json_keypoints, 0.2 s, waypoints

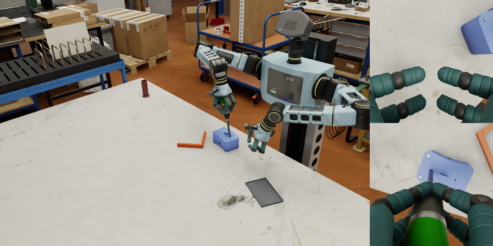R 397 -114 194, 0 23 -97, 18 -96 -23, 0, tips 20 -4 125, 19 6 126, -19 10 128, -19 -15 130. L 429 79 100, 12 -42 -90, -62 -74 26, 11, tips 19 14 108, 19 -14 108, -19 -14 108, -19 14 108. Base. Camera 1353 833 929, -52 -69 -51, -78 63 -6
{"right": {"points": [397.2, -141.7, 311.2, 395.3, -104.4, 196.7, 398.9, -123.6, 192.2], "thumb": [20.3, -4.3, 125.2], "index": [18.6, 5.8, 126.3], "middle": [-18.6, 9.6, 127.9], "ring": [-18.6, -15.1, 129.7]}, "left": {"points": [414.3, 129.8, 207.7, 419.4, 67.7, 104.0, 438.7, 90.8, 95.8], "thumb": [18.6, 13.7, 108.1], "index": [18.6, -13.8, 107.8], "middle": [-18.6, -13.6, 107.7], "ring": [-18.6, 13.9, 107.8]}, "base": [0.0, 0.0, 0.000]}

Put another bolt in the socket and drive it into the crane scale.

{"right": {"points": [392.7, -189.3, 294.9, 392.9, -130.4, 189.9, 396.5, -148.3, 181.8], "thumb": [18.1, 9.6, 116.6], "index": [18.6, -21.7, 106.6], "middle": [-18.6, -21.8, 105.3], "ring": [-18.6, 22.1, 104.0]}, "left": {"points": [434.3, 147.8, 203.3, 447.8, 95.7, 95.6, 450.1, 114.3, 88.7], "thumb": [18.6, 7.1, 104.9], "index": [18.6, -4.7, 102.8], "middle": [-18.6, -4.5, 102.8], "ring": [-18.6, 4.8, 102.9]}}
